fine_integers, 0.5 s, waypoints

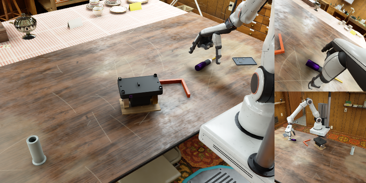R 541 -218 75, -3 19 -98, 98 22 1, 99, tips 22 -15 175, 22 148 176, 9 62 105, -14 57 94, -30 55 85. Camera -271 785 766, 66 -46 -60, -58 -82 0
54104,-21784,7466,-18670,-23341,-1963,9891,2169,-1537,17489,2193,14782,17629,859,6185,10532,-1418,5669,9423,-3013,5538,8463

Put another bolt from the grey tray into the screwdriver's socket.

52899,-25849,7257,-19697,-22115,-2029,6527,2111,836,17678,2118,12318,17827,857,6184,10518,-1431,5678,9423,-2993,5513,8450
